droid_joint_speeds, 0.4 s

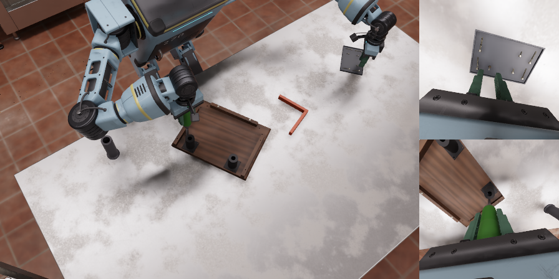R joints 110 47 -66 123 -87 108 -105, 420 -201 934, -2 0 -100, 0 -100 0, 33. L joints 109 64 -85 55 -91 82 -150, 542 614 797, 1 0 -100, -62 78 -1, 26. Torso joints 350. Base. Camera 986 -524 1961, -39 29 -88, 59 81 1

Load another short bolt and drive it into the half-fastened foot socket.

[-0.03, 0.00, -0.01, 0.01, -0.03, -0.02, 0.00, 1.00, 0.00, 0.00, 0.00, 0.00, 0.00, 0.00, 0.00, 0.76, 0.000, 0.000, 0.000, 0.000]
